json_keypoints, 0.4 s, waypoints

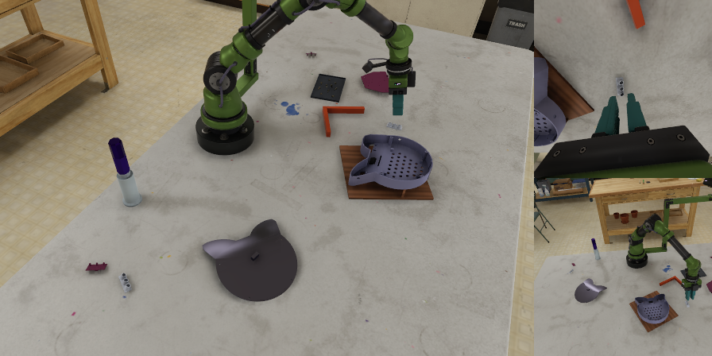R 433 284 63, 22 -1 -98, -19 98 -5, 18. Camera 542 -841 811, -31 64 -70, 90 44 1
{"arm": {"points": [406.8, 285.6, 180.2, 436.4, 265.3, 64.1, 429.1, 302.9, 62.0]}}

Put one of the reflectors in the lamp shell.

{"arm": {"points": [370.0, 310.8, 146.5, 437.1, 274.0, 52.1, 430.3, 310.0, 41.0]}}
